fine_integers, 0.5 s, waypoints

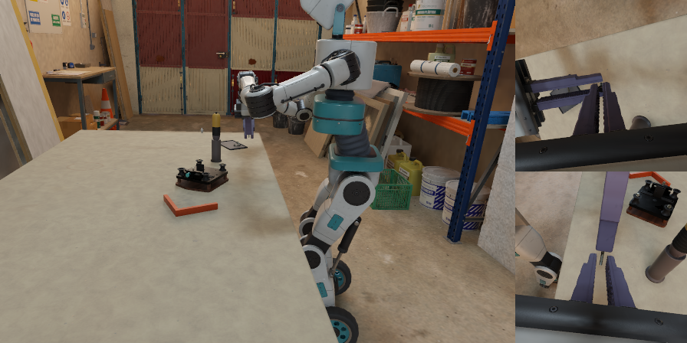R 403 -39 106, -17 79 -60, 98 17 -5, 16. L 401 -14 133, 4 -51 -86, -17 84 -51, 7. Base. Camera 131 1553 491, 13 -94 -32, -99 -15 4
40290,-3904,10643,-15099,-17394,-6996,1614,40077,-1374,13257,2781,-30034,8331,712,0,0,0

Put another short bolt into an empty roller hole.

40327,-4529,11214,-15097,-17391,-6991,1879,40229,-945,13709,2781,-30042,8343,13,-5,0,2
